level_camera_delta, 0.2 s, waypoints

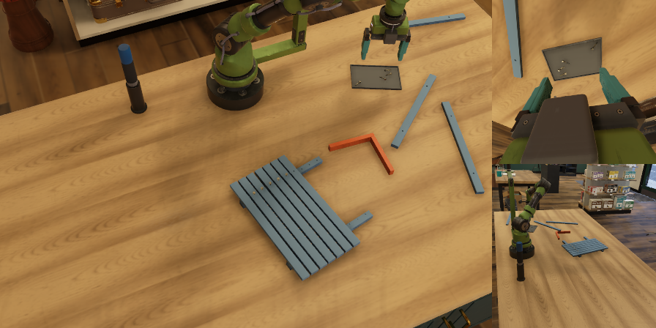R 387 1073 1141, 0 100 0, -100 0 6, 94. Camera 1171, 0 82 57, 100 1 0

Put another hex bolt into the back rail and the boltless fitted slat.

R496503499495505501460
